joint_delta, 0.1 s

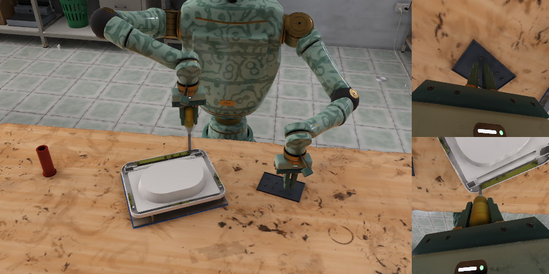R joints 122 31 -116 122 123 -81 93, 398 -114 188, 0 0 -100, 26 -97 0, 33. L joints 57 38 -57 91 96 -115 -89, 513 238 35, 0 1 -100, 18 -98 -1, 10. Torso joints 284. Base. Camera 1470 75 937, -79 -10 -60, -12 99 0

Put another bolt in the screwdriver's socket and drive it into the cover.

R495500498500494504500467 L501500500499500500500501 B500500500
